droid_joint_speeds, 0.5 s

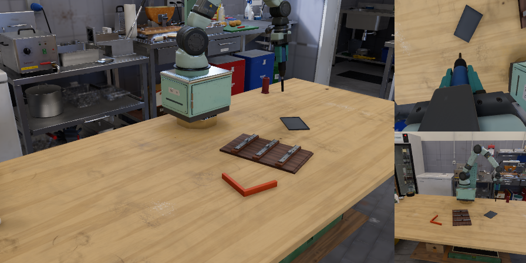R joints -67 23 4 114 -14 41 80, 177 375 272, 14 2 -99, 1 -100 -2, 35. Camera 1220 -1065 647, -69 60 -40, 66 75 0

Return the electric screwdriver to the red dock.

[-0.19, 0.30, 0.26, -0.50, -0.03, 0.27, -0.33, 0.72]
